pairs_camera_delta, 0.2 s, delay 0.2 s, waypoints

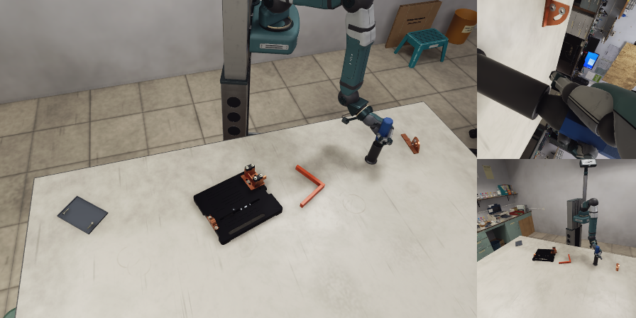R 534 -36 1244, 3 96 -28, 100 -3 3, 0, tips 65 96 79, 21 36 84, 5 27 65. Base. Camera 1047, 0 -65 -76

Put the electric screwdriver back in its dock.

position x=+0 y=+0 z=+3 rotation rx=-0.3 ry=-0.4 rz=+0.2 thumb thumb_x=-1 thumb_y=+0 thumb_z=+1 index index_x=+0 index_y=+0 index_z=-10 middle middle_x=+1 middle_y=+6 middle_z=-8 | base forward=+1 left=+0 turn_left=+0.0
